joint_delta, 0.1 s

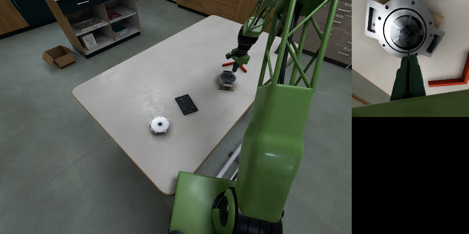R joints 2 43 99 -1 38 -128, 886 -34 86, 1 0 -100, 81 59 1, 2. Torso joints 574. Base. Head 10 55. Camera 11 207 724, 57 10 -82, 17 -98 0

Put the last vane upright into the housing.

R499501502500497500498
